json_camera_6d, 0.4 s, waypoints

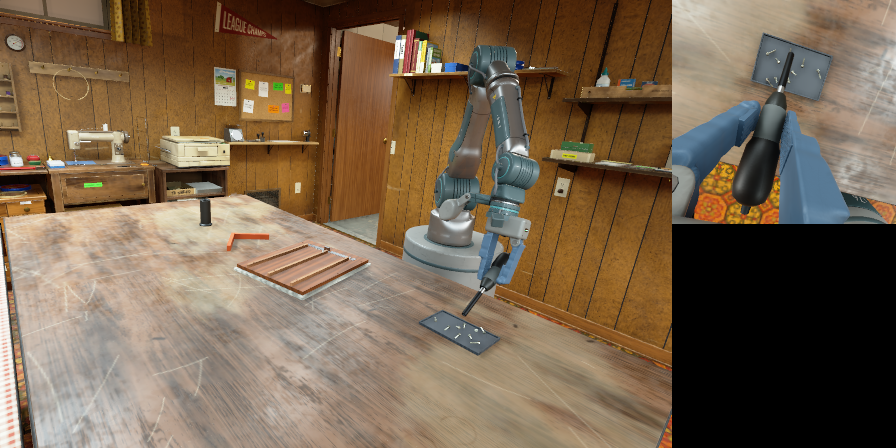R 349 121 886, -24 97 9, -67 -23 71, 31. Base. Camera 1213, 7 -96 -28
{"arm": {"position": [0.349, 0.121, 0.886], "rotation": [-0.707, -0.108, -0.699, -0.667, -0.228, 0.709], "gripper": 0.031}, "base": [0.000, 0.000, 0.000]}

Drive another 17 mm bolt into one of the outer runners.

{"arm": {"position": [0.345, 0.148, 0.896], "rotation": [-0.665, -0.079, -0.742, -0.710, -0.241, 0.662], "gripper": 0.021}, "base": [0.000, 0.000, 0.000]}
